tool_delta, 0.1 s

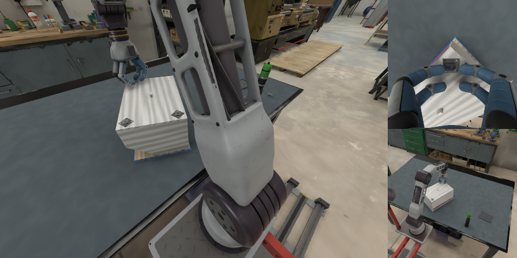R -248 264 531, 4 100 -8, 51 5 86, 24, tips 18 -20 131, 18 20 131, -18 20 131, -18 -20 130. Base. Camera 430, 0 72 70, 100 0 0

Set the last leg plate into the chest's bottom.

R495503490500500500501t500500500i500500500m500500500r500499501 B500500500
